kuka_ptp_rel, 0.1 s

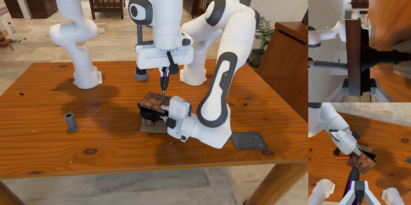R joints 28 18 18 96 -6 67 37, 528 87 330, 0 0 -100, 17 -98 0, 0. L joints -10 50 21 100 52 97 -56, 528 93 134, -63 -77 -1, 2 0 -100, 32. Camera 1118 3 669, -78 6 -63, 7 100 1

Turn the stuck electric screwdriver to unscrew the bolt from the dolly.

R: PTP_REL {A1 0.32, A2 0.62, A3 0.05, A4 -0.81, A5 -0.21, A6 0.23, A7 0.36}
L: GRIP(1.2)
